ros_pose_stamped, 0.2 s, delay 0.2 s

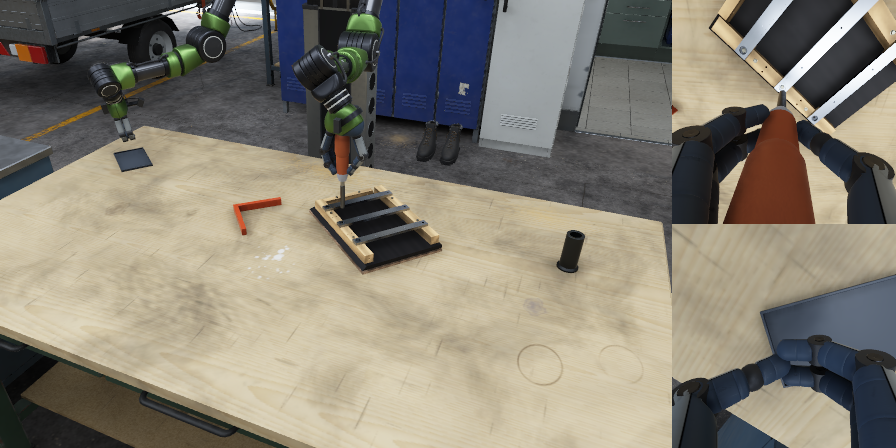R 485 -499 52, -12 9 -99, 75 66 -3, 0, tips 0 -4 128, 12 4 130, -12 5 130. L 693 342 199, 0 0 -100, 5 100 0, 19, tips 0 16 144, 12 -20 146, -12 -20 147. Base. Camera 1759 776 764, -78 -33 -53, -39 92 0
right_pose: {position: {x: 0.4852, y: -0.4994, z: 0.0516}, orientation: {x: -0.414, y: -0.908, z: -0.015, w: 0.070}}
right_gripper: {position: 0.0000}
right_thumb: {thumb_x: 0.0000, thumb_y: -0.0041, thumb_z: 0.1283}
right_index: {index_x: 0.0115, index_y: 0.0037, index_z: 0.1300}
right_middle: {middle_x: -0.0115, middle_y: 0.0048, middle_z: 0.1300}
left_pose: {position: {x: 0.6932, y: 0.3420, z: 0.1987}, orientation: {x: 0.024, y: 1.000, z: -0.002, w: 0.001}}
left_gripper: {position: 0.0194}
left_thumb: {thumb_x: 0.0000, thumb_y: 0.0164, thumb_z: 0.1444}
left_index: {index_x: 0.0115, index_y: -0.0205, index_z: 0.1464}
left_middle: {middle_x: -0.0115, middle_y: -0.0196, middle_z: 0.1466}
base: {forward: 0.0000, left: 0.0000, turn_left: 0.000}

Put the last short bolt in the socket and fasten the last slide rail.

right_pose: {position: {x: 0.4940, y: -0.4952, z: 0.0541}, orientation: {x: -0.433, y: -0.899, z: -0.033, w: 0.056}}
right_thumb: {thumb_x: 0.0000, thumb_y: -0.0011, thumb_z: 0.1262}
right_index: {index_x: 0.0115, index_y: 0.0015, index_z: 0.1287}
right_middle: {middle_x: -0.0115, middle_y: 0.0016, middle_z: 0.1283}
left_pose: {position: {x: 0.6886, y: 0.3261, z: 0.1989}, orientation: {x: 0.032, y: 0.999, z: -0.019, w: 0.013}}
left_gripper: {position: 0.0045}
left_thumb: {thumb_x: 0.0000, thumb_y: -0.0039, thumb_z: 0.1349}
left_index: {index_x: 0.0115, index_y: -0.0017, index_z: 0.1394}
left_middle: {middle_x: -0.0115, middle_y: -0.0012, middle_z: 0.1397}
base: {forward: 0.0000, left: -0.0001, turn_left: 0.000}
